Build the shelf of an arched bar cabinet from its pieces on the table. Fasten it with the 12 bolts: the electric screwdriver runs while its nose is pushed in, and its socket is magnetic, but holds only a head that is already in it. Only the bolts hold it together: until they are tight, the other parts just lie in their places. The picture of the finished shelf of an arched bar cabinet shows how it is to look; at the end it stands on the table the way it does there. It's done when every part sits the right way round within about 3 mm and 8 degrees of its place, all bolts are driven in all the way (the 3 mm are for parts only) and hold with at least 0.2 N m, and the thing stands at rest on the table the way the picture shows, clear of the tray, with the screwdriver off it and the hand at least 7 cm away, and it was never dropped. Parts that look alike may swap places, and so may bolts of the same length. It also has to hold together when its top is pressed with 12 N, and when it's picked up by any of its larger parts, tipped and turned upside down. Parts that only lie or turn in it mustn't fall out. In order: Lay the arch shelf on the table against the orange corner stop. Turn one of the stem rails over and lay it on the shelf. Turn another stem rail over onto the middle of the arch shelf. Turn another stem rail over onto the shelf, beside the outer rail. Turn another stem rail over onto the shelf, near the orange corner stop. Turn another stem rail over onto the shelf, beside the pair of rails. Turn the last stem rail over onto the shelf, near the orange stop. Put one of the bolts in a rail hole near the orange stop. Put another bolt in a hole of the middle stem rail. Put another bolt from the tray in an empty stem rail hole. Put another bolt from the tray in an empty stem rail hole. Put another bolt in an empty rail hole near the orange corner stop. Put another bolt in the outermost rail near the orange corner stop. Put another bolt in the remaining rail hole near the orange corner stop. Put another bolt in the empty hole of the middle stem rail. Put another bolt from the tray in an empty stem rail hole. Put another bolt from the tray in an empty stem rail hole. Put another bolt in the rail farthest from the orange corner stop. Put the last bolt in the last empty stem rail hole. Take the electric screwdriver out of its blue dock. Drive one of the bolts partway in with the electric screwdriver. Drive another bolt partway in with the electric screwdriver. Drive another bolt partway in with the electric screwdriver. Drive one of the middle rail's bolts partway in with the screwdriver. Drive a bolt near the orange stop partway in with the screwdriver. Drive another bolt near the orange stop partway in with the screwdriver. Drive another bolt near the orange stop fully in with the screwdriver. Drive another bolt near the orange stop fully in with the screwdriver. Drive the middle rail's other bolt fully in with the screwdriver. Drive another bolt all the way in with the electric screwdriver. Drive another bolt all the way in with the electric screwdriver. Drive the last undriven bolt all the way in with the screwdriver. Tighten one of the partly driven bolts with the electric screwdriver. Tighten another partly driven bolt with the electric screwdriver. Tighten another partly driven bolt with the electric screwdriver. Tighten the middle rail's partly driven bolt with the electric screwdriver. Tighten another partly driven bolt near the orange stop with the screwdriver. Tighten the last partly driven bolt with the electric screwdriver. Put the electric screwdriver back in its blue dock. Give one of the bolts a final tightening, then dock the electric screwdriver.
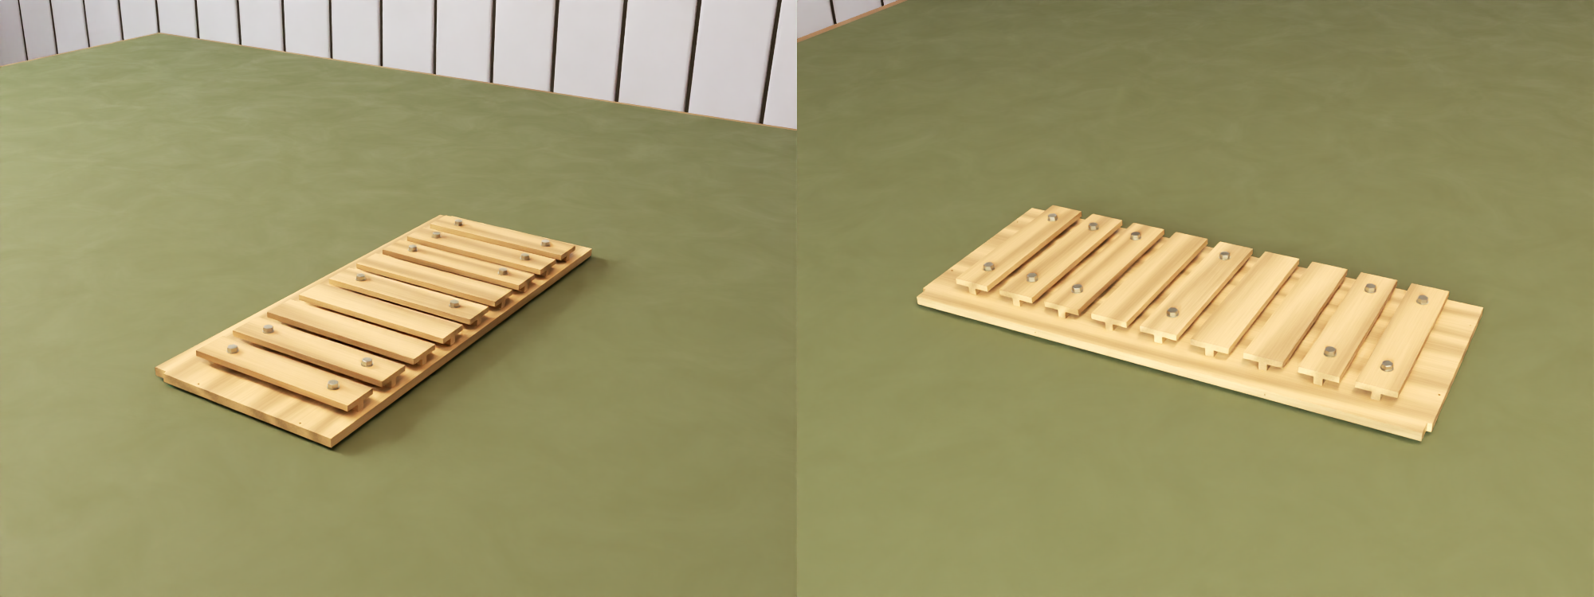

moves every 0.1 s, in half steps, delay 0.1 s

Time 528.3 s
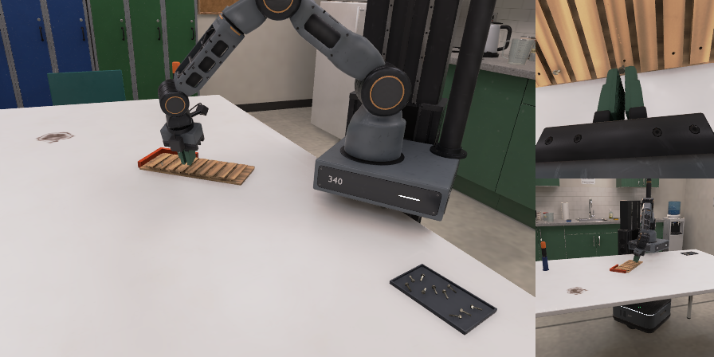C524 R449605510509594532596500473006e505499492

R501508502
R500510500
R500510500
R500510500
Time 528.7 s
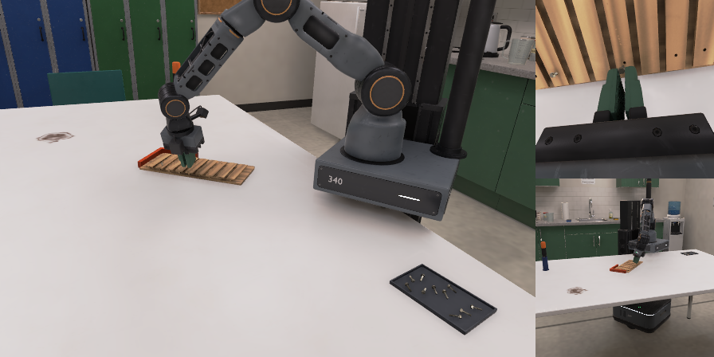C524 R449607510509594532596500473006e504500492

R500510500
R500510500
R500508500
R500508500
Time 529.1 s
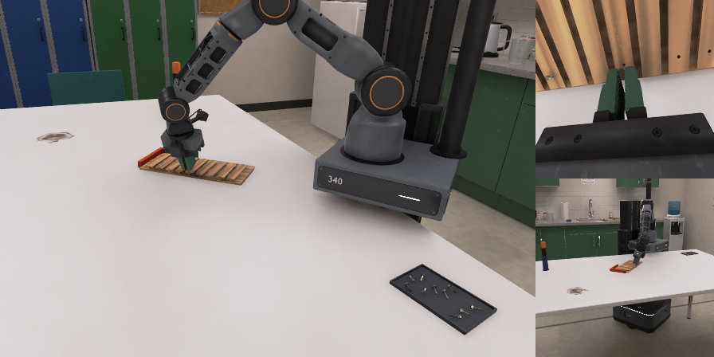C524 R449609510509594532596500473006e504501492

R500508500
R500506500
R500504500
R500504500
